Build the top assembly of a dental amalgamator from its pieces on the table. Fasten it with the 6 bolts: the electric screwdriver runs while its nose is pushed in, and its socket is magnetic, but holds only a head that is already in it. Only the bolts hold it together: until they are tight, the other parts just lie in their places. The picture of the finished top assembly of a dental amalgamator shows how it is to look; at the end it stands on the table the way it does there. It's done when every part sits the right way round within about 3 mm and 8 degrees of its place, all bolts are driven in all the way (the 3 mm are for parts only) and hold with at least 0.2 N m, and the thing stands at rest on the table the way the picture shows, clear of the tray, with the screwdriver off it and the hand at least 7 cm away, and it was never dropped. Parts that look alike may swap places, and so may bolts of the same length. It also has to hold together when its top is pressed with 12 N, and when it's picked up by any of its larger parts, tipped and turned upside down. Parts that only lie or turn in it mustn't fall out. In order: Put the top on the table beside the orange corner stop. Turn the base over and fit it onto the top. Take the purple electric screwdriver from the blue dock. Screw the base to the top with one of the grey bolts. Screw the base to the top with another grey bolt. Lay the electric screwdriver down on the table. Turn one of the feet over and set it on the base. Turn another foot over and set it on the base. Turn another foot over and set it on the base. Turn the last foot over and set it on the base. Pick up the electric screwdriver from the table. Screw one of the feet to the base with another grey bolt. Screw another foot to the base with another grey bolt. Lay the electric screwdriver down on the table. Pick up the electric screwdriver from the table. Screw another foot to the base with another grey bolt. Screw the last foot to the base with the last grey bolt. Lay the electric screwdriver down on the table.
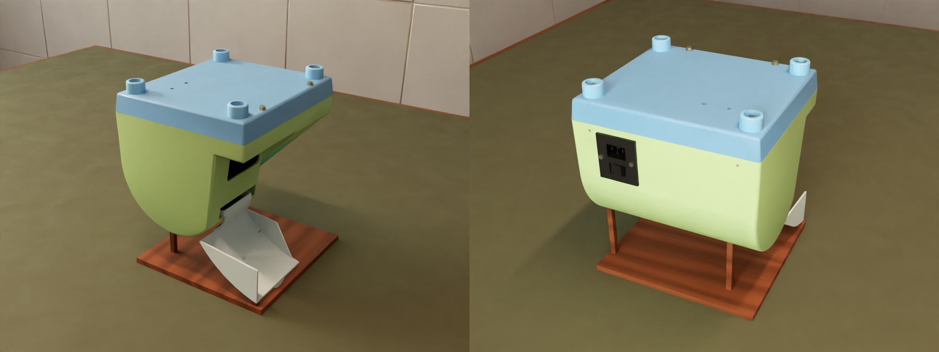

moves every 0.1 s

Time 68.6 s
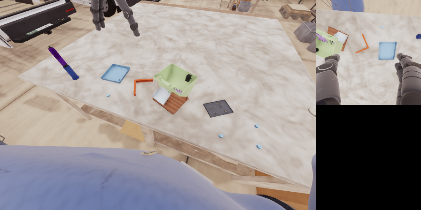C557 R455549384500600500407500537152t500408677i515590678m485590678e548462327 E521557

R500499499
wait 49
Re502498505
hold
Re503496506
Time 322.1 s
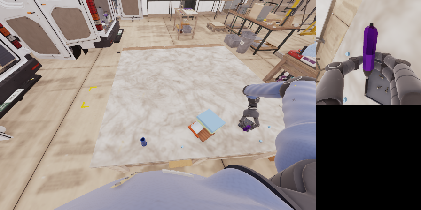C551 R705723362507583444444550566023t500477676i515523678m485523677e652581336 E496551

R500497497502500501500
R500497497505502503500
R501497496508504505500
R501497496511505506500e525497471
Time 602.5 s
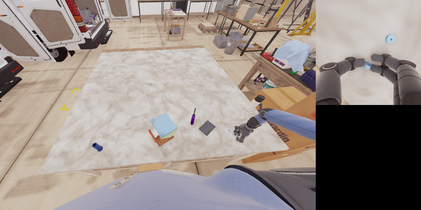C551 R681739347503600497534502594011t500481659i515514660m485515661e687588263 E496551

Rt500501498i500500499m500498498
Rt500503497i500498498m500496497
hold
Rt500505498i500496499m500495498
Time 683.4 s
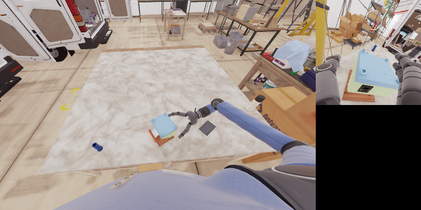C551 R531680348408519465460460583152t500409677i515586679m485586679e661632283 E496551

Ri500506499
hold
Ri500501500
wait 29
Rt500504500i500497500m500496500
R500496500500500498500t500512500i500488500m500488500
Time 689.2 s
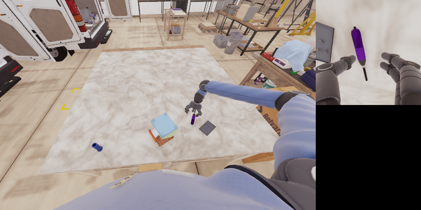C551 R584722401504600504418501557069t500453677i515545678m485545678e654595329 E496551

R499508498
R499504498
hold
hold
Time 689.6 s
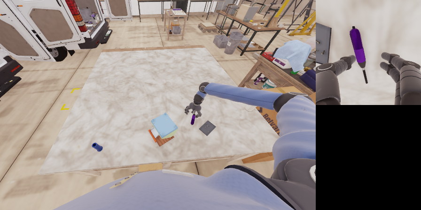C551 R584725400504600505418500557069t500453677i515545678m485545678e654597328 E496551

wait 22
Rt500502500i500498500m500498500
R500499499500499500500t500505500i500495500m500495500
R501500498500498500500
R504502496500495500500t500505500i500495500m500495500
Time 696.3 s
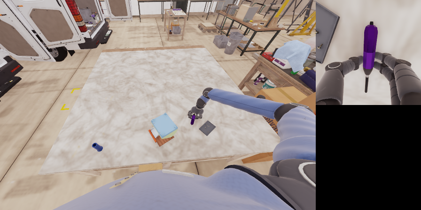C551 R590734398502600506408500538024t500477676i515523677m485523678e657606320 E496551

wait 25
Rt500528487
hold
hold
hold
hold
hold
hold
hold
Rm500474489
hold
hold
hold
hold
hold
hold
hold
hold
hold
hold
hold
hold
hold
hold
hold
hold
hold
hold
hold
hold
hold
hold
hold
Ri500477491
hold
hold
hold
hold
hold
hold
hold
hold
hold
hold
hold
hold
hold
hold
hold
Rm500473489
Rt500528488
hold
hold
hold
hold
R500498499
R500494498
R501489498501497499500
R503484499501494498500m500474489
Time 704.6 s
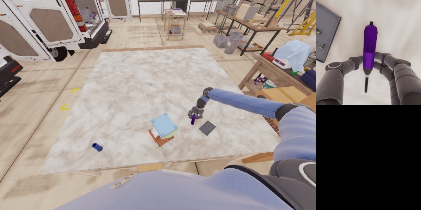C551 R591733397502600506407500537024t500477676i515523677m485522678e657605319 E496551

R508481499500489497500
R513481499500485496500
R518484499500479494500
R522488499500475493500
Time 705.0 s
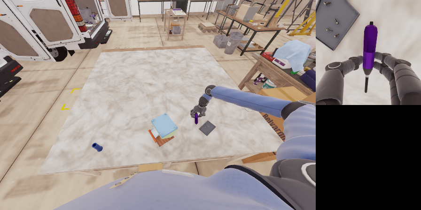C551 R595727397506600507402504520024t500477676i515523677m485522678e660600318 E496551

R525491498500472492500
R525492497500471492500
R524492498501471492500
R525493497501471492500e513486490
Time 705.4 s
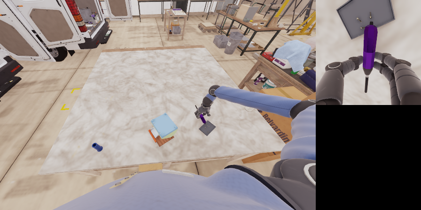C551 R607724397514598512405517474024t500477676i515523677m485522678e664595315 E496551

R526492497501471492500
R525492497500471492500
R526492497500471492500
R526492497501471492500
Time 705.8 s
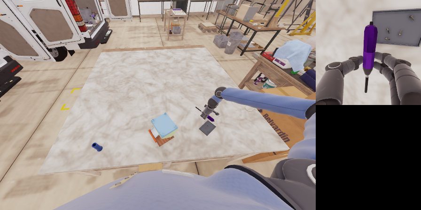C551 R619721396519596520428527437024t500477676i515523677m485522678e671588309 E496551

R525492496501471492500
R526492496501471492500
R525491497501471492500e516483477
R525491496500471492500
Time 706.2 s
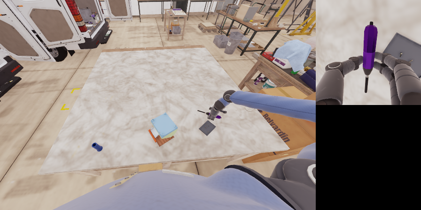C551 R630719395520594529464534413024t500477676i515523677m485522678e677582300 E496551

R526491497500470493500
R527492497501470493500
R527492496501471493500
R526492496501471492500
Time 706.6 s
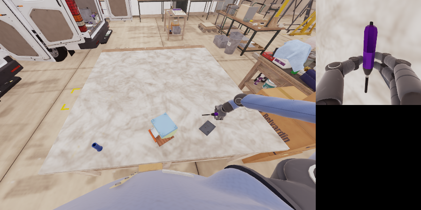C551 R642716395516592536509535407024t500477676i515523677m485522678e683575289 E496551

R523494497501473493500
R521497497501476494500
R517502497501481495500
R511507498501486496500
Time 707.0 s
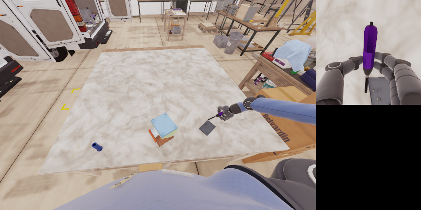C551 R651716394510590541544533416024t500477676i515523677m485522678e686572281 E496551

R506510499501491498500
R503511499e498503505
R501509498500499500500
R499505499
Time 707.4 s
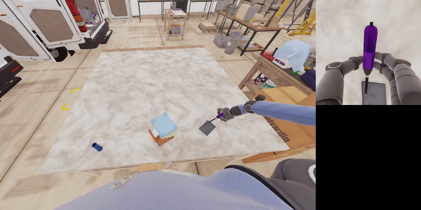C551 R652721394508590543551533421024t500477676i515523677m485522678e686572282 E496551

R499502498
hold
hold
hold
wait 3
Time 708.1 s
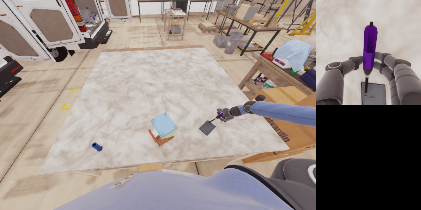C551 R653722394508590542551533420024t500477676i515523677m485522678e685573282 E496551

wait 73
Rm500473488
R498498498
R497498497
R495499497501500499500m500474489
R494500496
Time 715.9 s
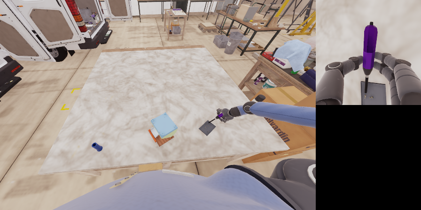C551 R651723394509590543551533421024t500477676i515523677m485522678e685573282 E496551

R493500496
R494500497500500499500
R494499497
R494499496
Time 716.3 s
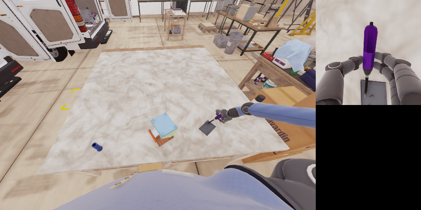C551 R649724392510590543551532421024t500477676i515523677m485522678e685574283 E496551

R495499497
R495500497
R495499497
R496498497
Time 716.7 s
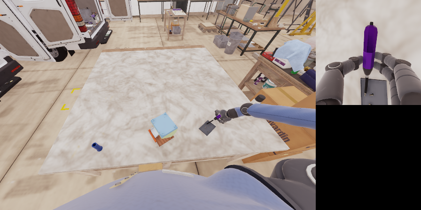C551 R647725392510590543551532421024t500477676i515523677m485522678e685575283 E496551

R496497497
R495497497
R494497496
R492498495
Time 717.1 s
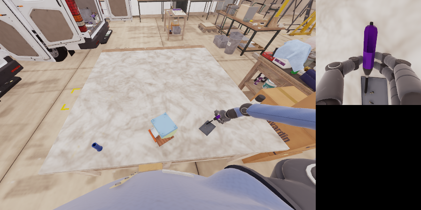C551 R646725391510590543551532421024t500477676i515523677m485522678e685575283 E496551

R490498494
R489497494501500500500
R490497495
R491498495
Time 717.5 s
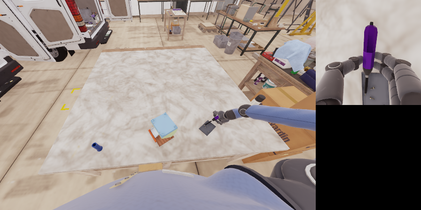C551 R642725389510589544551533421024t500477676i515523677m485522678e685575283 E496551

R489498495
R489498495
R490497495
R491497496500499499500
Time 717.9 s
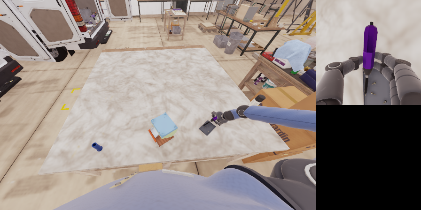C551 R638725387510589544551533421024t500477676i515523677m485522678e685576283 E496551

R491497498500496499500
R490497500500494500500
R491497499
R491497496501498500500
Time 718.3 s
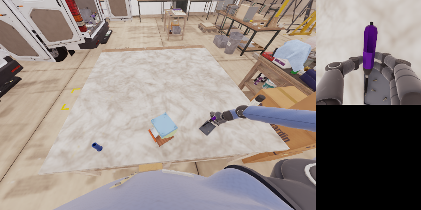C551 R634725387507590544556533424024t500477676i515523677m485522678e684576284 E496551

R491498494
R492498493
R491498492
R491498492
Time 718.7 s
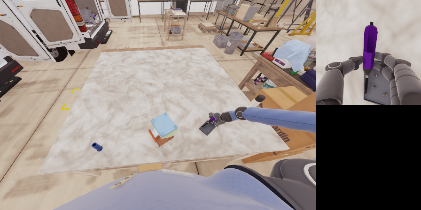C551 R630725384507589545557533425024t500477676i515523677m485522678e685576283 E496551

R492498494
R495498496
R496498497
R497498497
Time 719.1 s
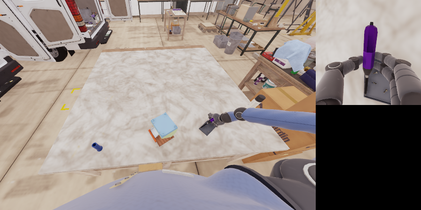C551 R629725383507589545556533424024t500477676i515523677m485522678e685577284 E496551

R498498497502499501500
R499498497505498503500
R499497497505498502500
R498497498502499500500
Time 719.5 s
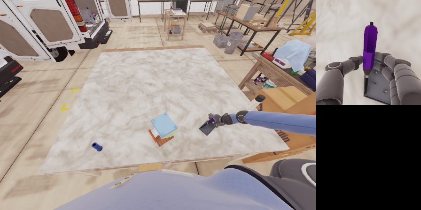C551 R629725383504587549557538427024t500477676i515523677m485522678e685576281 E496551

R496498500496501498500
R496498501491503495500
R497497501490504494500
R499496501492504495500
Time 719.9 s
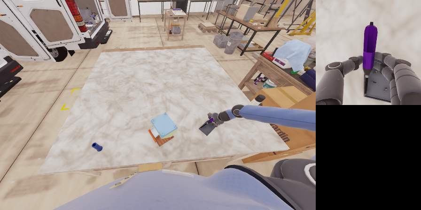C551 R628725383511592539556527421024t500477676i515523677m485522678e683578286 E496551

R502495501495502497500
R505493502
R506494502
R505495502
